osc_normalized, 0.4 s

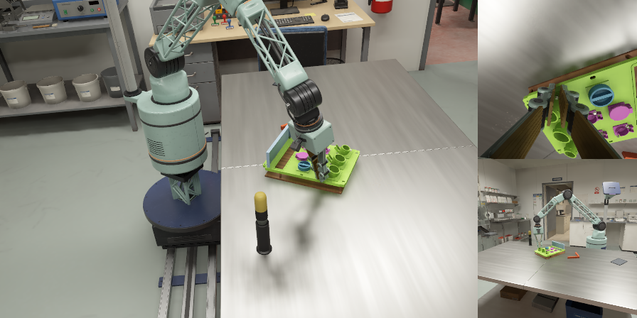R -183 -854 826, 26 -8 -96, 39 92 3, 9. Base. Camera -1257 -1310 1708, 66 49 -57, 55 -83 -9

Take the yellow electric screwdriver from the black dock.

[-0.013, 0.005, 0.019, 0.000, 0.000, 0.000, 0.89, 0.000, 0.000, 0.000]
